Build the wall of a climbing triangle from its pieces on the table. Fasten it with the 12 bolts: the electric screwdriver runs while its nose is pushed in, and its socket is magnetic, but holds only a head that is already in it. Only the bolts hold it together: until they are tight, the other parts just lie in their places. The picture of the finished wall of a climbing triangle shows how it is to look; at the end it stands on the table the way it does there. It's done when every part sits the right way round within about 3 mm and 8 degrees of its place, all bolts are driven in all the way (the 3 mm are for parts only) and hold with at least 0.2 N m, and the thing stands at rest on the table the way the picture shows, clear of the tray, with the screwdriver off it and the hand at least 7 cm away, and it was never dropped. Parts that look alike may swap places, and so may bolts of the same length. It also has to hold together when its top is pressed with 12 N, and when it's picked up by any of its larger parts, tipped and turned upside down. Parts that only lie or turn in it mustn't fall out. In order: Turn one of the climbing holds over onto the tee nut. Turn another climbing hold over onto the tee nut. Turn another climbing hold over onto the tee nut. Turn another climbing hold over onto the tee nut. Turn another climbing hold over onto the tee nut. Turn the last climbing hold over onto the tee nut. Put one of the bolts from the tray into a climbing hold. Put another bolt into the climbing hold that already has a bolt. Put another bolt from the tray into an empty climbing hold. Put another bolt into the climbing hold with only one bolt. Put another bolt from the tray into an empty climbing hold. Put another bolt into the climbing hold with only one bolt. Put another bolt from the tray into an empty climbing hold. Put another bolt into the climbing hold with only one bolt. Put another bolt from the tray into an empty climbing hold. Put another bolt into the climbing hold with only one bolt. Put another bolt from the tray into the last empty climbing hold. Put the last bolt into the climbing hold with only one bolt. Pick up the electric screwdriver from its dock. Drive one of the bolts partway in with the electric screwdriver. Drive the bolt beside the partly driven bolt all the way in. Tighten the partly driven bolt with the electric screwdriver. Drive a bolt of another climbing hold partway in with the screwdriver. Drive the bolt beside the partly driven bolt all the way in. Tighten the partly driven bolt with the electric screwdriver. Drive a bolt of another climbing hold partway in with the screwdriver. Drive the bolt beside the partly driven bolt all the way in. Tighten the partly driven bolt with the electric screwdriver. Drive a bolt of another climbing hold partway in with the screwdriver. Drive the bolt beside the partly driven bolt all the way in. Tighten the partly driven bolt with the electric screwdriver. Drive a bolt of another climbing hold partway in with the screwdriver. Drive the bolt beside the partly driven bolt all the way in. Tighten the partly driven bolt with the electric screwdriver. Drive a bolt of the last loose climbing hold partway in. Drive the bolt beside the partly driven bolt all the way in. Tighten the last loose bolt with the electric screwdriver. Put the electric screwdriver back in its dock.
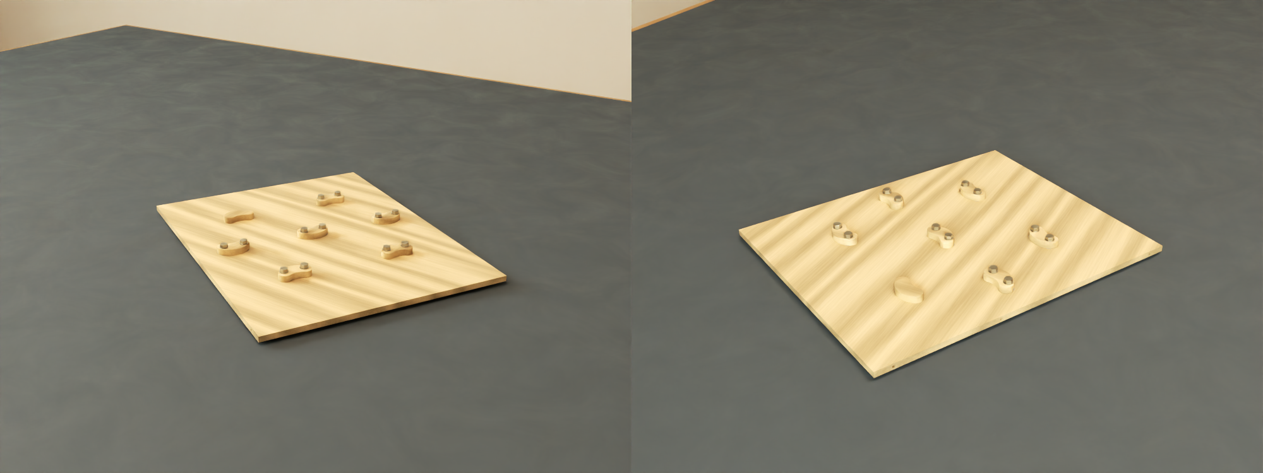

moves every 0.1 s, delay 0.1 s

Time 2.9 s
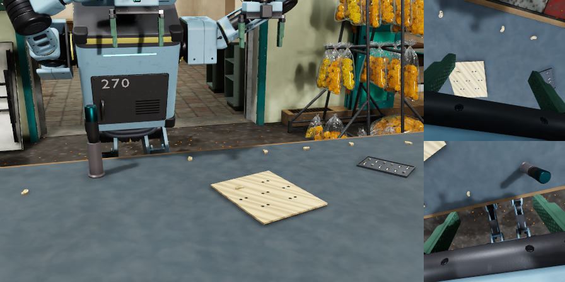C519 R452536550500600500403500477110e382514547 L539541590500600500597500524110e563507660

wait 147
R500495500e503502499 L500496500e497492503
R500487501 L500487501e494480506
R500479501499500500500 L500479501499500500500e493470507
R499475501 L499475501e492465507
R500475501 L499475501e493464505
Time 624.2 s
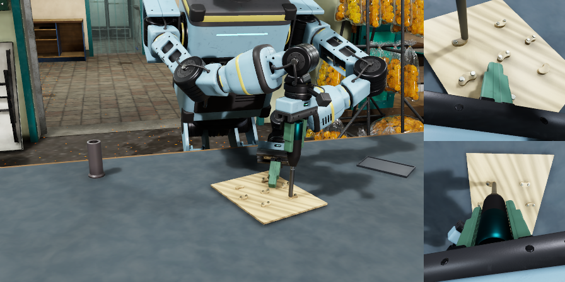C519 R551593505499600501428500431035e490557546 L541625519477556420404500528000e622562582

hold
hold
hold
hold
hold
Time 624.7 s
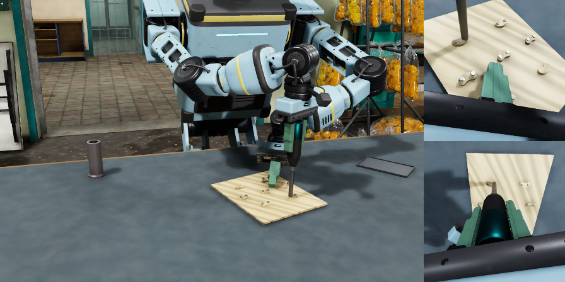C519 R551593505499600501428500430035e490558546 L541625519477556420404500528000e622562582

R500505499
hold
hold
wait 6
Re501506503
hold
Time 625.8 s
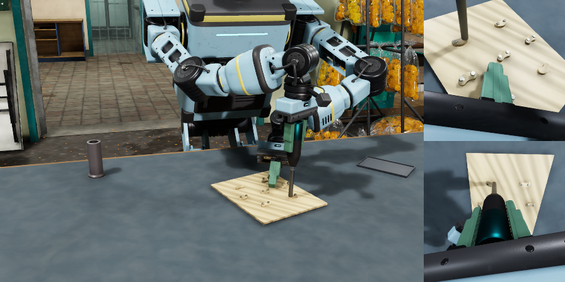C519 R551593505499600501428500431035e491558546 L541625519477556420404500528000e622562582

hold
R500505499
hold
hold
hold
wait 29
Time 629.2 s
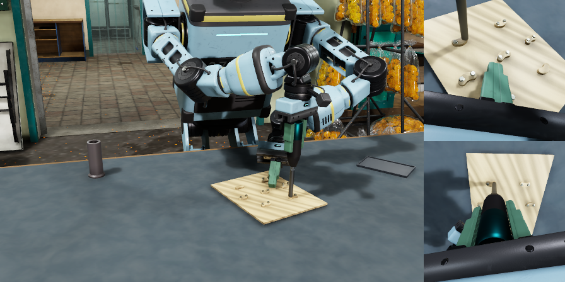C519 R551593505499600501428500431035e491558547 L541625519477556420404500528000e622562582

hold
hold
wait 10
R500504499
R500501500
R500495500
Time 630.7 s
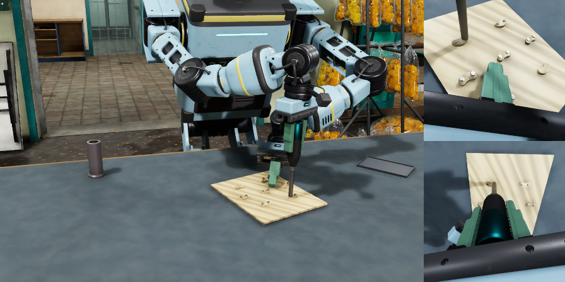C519 R551593505499600501428500431035e491558546 L541625519477556420404500528000e622562582

R499487499e497490496
R499480499e496484493
R500482500
R500491500e499492497
hold
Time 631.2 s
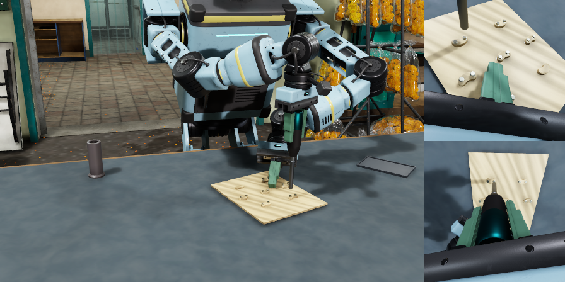C519 R551586505499600501428500431035e490554545 L541625519477556420404500528000e622562582

L502506501
R500500500 L501503501
L501498501
L501492501
L503487503
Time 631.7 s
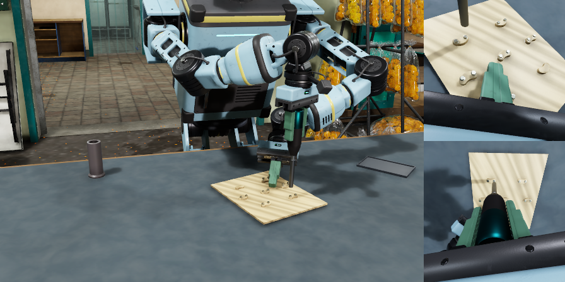C519 R551586505499600501428500431035e489553544 L541623519477557421404500528000e622561582

L507487509501500499500
L511490513
L513497514501500500500
L511505512
L506508507501500500500
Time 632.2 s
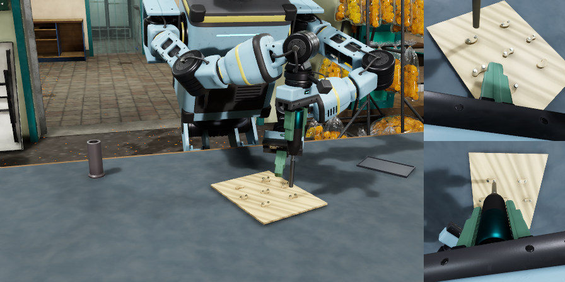C519 R551586505499600501428500431035e489553544 L547620525477558422404500528000e629558585

L501509503
L499509500
L500508500
L501506500
L501504500
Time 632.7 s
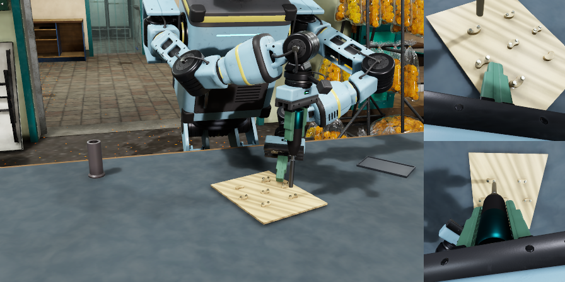C519 R551586505499600501428500431035e489553544 L547624526478559422404500528000e628560585

hold
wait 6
L500501500
L500504500
L500505501
L500507501
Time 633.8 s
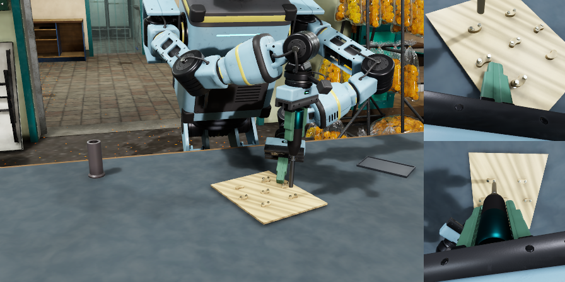C519 R551586505499600501428500431035e489553544 L547625526478559422404500528000e628561586

hold
hold
L501506501
hold
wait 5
Le502512508
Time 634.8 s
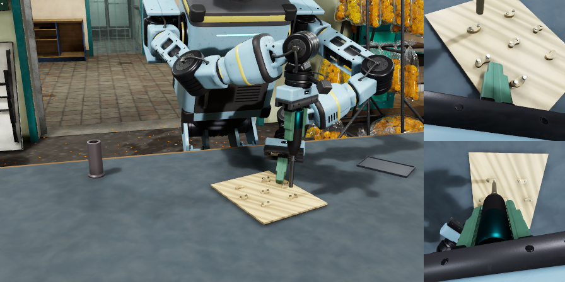C519 R551586505499600501428500431035e489553544 L547625526477558422404500528000e628562586

hold
hold
R500500501
R500500504e495499498
R499500509e490500496
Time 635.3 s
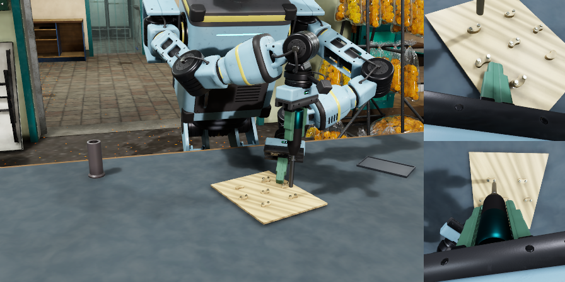C519 R551586505499600501428500431035e489553544 L547625526477558422404500528000e629565588

R498500515e487502495
R497502520e484505496
R496503522500500499500e483505496
R496503519
R497501514e491501498
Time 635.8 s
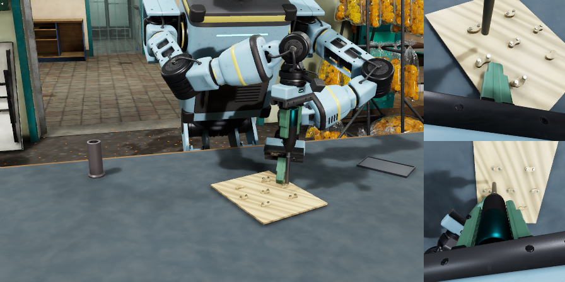C519 R549587515500600500428500431035e482555542 L547625526477558422404500528000e629565588

R499500508
R500499503e497494498
hold
hold
hold
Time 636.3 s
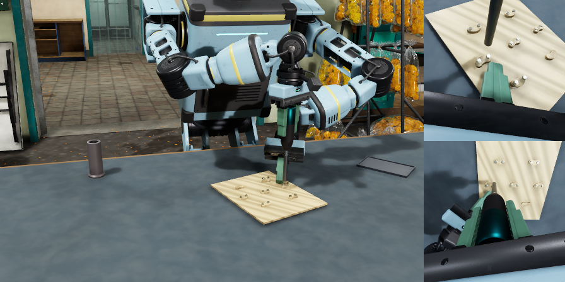C519 R549587518500600501428500431035e479554541 L547625526477558422404500528000e629564588

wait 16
R500500500
R500501503
R500502505
R500503506
R499503505
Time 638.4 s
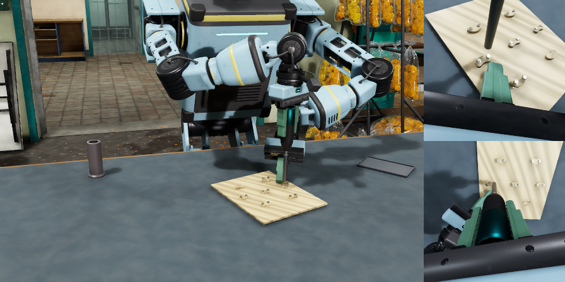C519 R549588520500600501428500431035e478555542 L547625526477558422404500528000e629564588

R499502504
R500501502
R500502501
R500502500
R500502499
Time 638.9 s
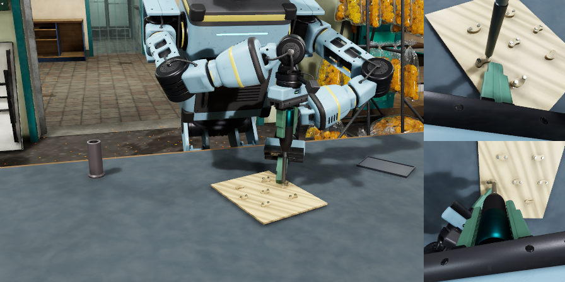C519 R549589521500600501428500431035e478557542 L547625526477558422404500528000e629564588

R500502499
hold
R500501500
hold
hold
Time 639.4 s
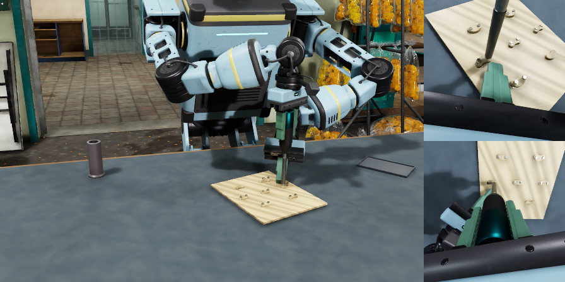C519 R549591521500600501428500431035e478557542 L547625526477558422404500528000e629564588

hold
hold
Re508515506
hold
R501500500
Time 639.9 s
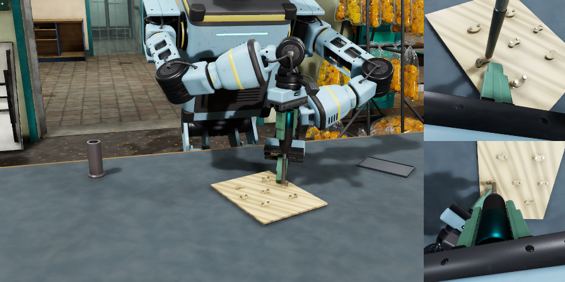C519 R549591521500600501428500431035e480561543 L547625526477558422404500528000e629565588

hold
R501499499
hold
R501499498
hold
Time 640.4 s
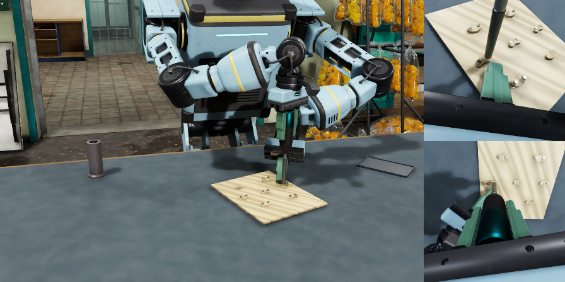C519 R549591521500600501428500431035e480561543 L547625526477558422404500528000e629565588

R501499499
hold
hold
hold
hold
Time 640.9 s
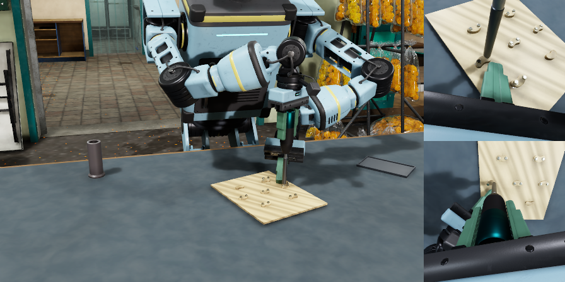C519 R549590521500600501428500431035e480561543 L547625526477558422404500528000e629565588

Re504506504
hold
R500502500
R500503499 L501507501
R500505500
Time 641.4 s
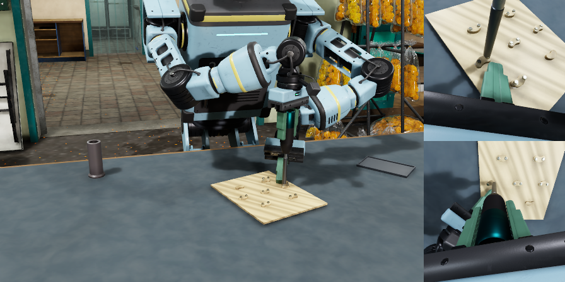C519 R549591521500600501428500431035e481562545 L547625526477558422404500528000e629564588

hold
R501504499
hold
R501504499
hold
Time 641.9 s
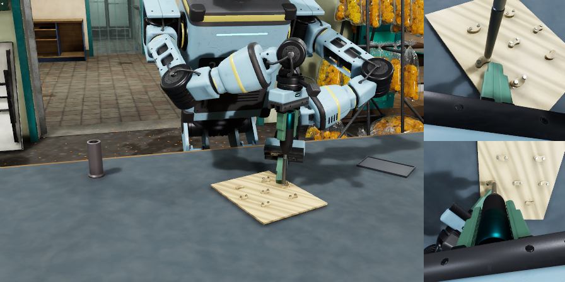C519 R549591521499600501428500431035e481562545 L547625526477557421404500528000e629565588

hold
hold
R500504499
hold
hold
R501504499
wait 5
Re505513507
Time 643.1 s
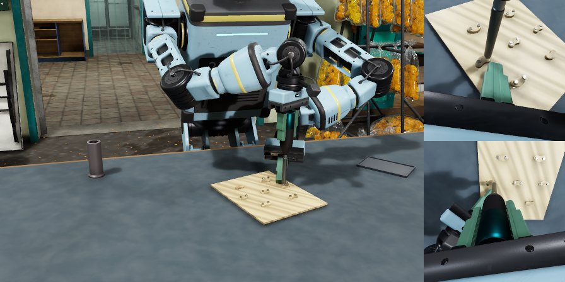C519 R549591521499600501428500431035e481562545 L547625526477557421404500528000e629565588

hold
R501505499
R501504498
hold
R502504497
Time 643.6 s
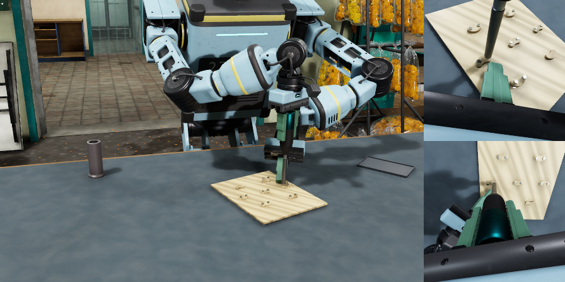C519 R549591521499600501428500431035e483565546 L547625526477558421404500528000e629565588

hold
R502505497
hold
R501504498
R501504499
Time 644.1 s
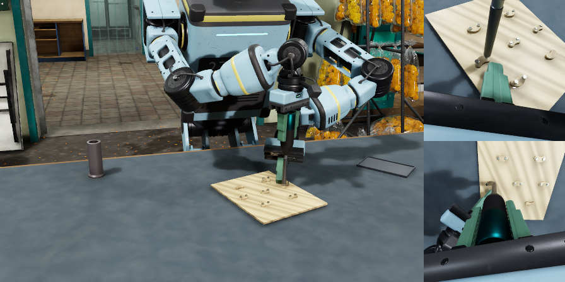C519 R549591520499600501428500431035e484565546 L547625526477558421404500528000e629565588

R499504500
R499505500
hold
hold
hold
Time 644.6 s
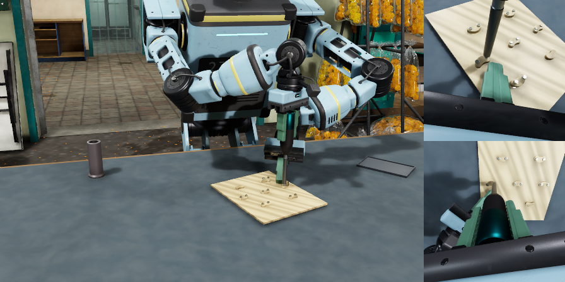C519 R549591521500600501428500431035e483565546 L547625526477558421404500528000e629565588

hold
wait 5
R500505500
hold
hold
R500505499
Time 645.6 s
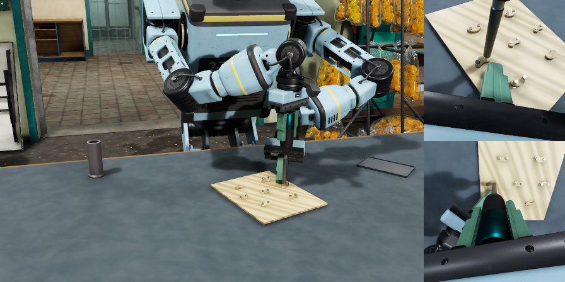C519 R549591521500600501428500431035e483565546 L547625526477558421404500528000e629565588

hold
hold
hold
hold
hold
hold
hold
hold
R500506499
hold
R500505499
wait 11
R500505498
R499505498
R499505497
hold
hold
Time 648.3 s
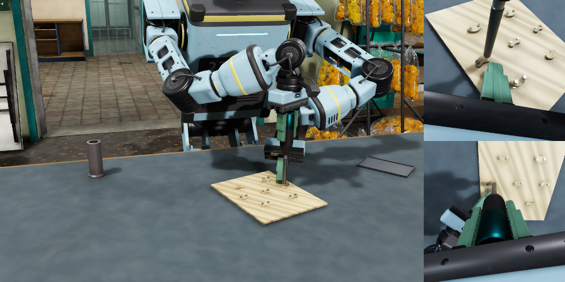C519 R549591521500600502428501431035e483565546 L547625526477558421404500528000e629565588

hold
R499504498
R500504499
R501505500
hold
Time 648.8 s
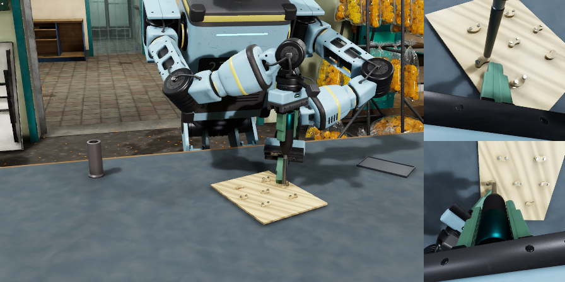C519 R549591521500600501428501431035e483565546 L547625526477558421404500528000e629565588

hold
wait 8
R500503499
R500500499
R500498499e498496497
R501495499
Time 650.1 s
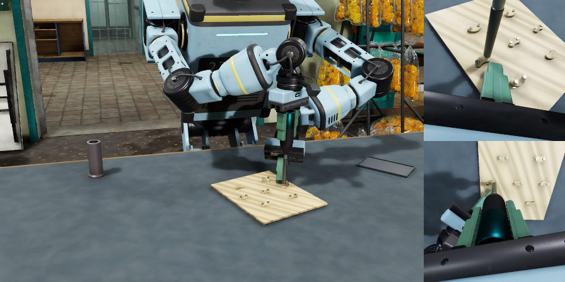C519 R549591521500600501428500431035e483564546 L547625526477558421404500528000e629565588

R502492497e500489496 L501506501
R505490495
R504493495e502487496
R503497497
L501507501
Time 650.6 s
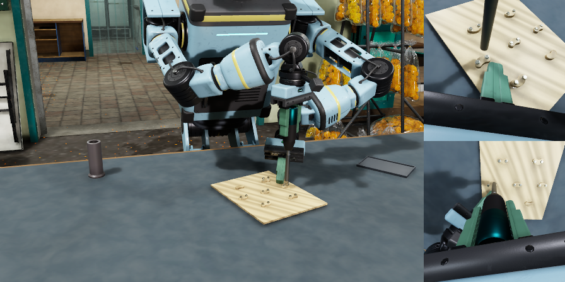C519 R551588519500600501428500431035e483560544 L547625526477558422404500528000e629564588

hold
hold
L501506501
hold
L501507501
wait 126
R499501501
R498502503
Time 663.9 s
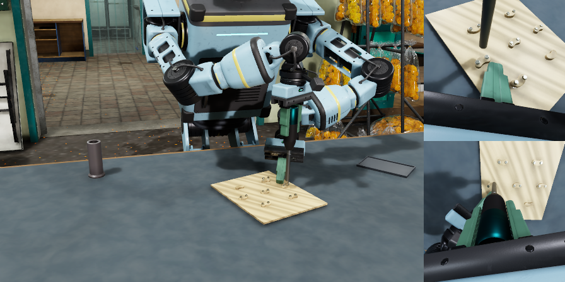C519 R551588519500600501428500431035e483559544 L547625526477557421404500528000e629565588

R497502504
R498503503 L501506501
R498502503
R498501502
R499501501
